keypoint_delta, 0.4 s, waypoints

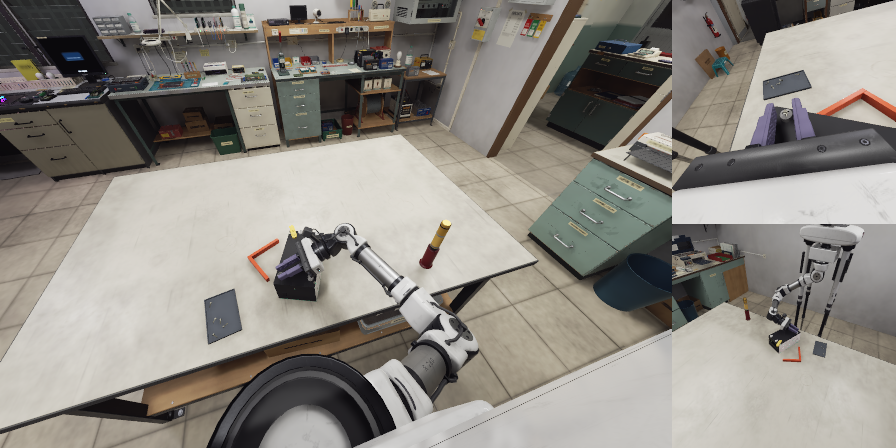R -165 602 371, -88 33 -35, -37 0 93, 23. Base. Head -17 47. Camera 721, 0 73 69, 100 0 0

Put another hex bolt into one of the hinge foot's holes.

R497484499502504500502504500 E501500
